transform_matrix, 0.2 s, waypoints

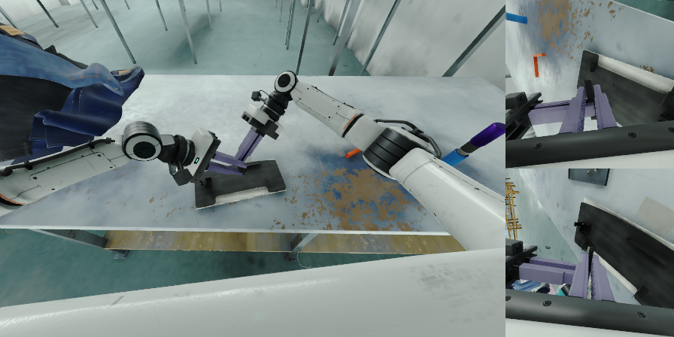R 480 3 108, -42 60 -68, 18 -68 -71, 6. L 448 0 114, 19 -69 -70, -41 59 -70, 16. Base. Head -6 54. Camera 143 -8 527, 59 -6 -81, -10 -99 0
right matrix: 0.889 0.181 -0.421 0.480 0.423 -0.676 0.603 0.003 -0.175 -0.714 -0.678 0.108; gripper: 0.006
left matrix: -0.890 -0.415 0.188 0.448 -0.419 0.586 -0.694 0.000 0.178 -0.696 -0.695 0.114; gripper: 0.016
base: 0.000 0.000 0.000
head: -0.105 0.942

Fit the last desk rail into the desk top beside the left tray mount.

right matrix: 0.885 0.187 -0.426 0.480 0.431 -0.674 0.600 0.003 -0.175 -0.714 -0.678 0.108; gripper: 0.000
left matrix: -0.884 -0.423 0.198 0.447 -0.432 0.581 -0.690 0.005 0.177 -0.696 -0.696 0.118
